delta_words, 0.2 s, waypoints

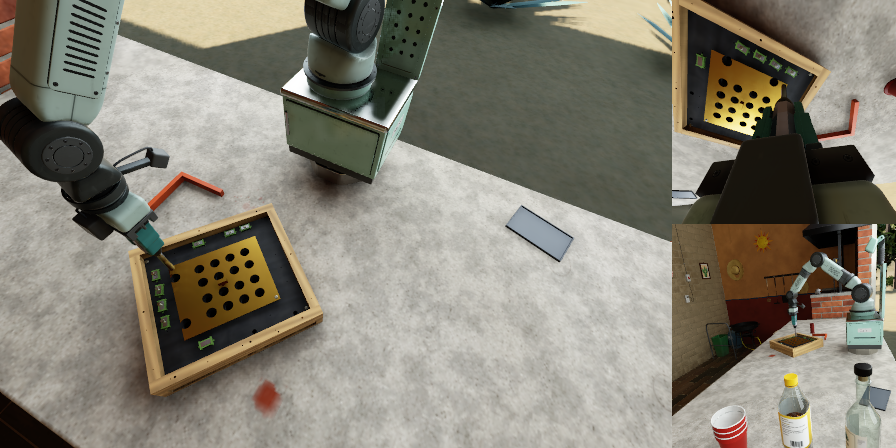R -298 473 260, 0 100 0, -88 0 47, 29. Camera 644, 5 84 54, 100 -6 0

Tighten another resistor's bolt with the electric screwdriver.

R down 4 tipaway 0 close 29
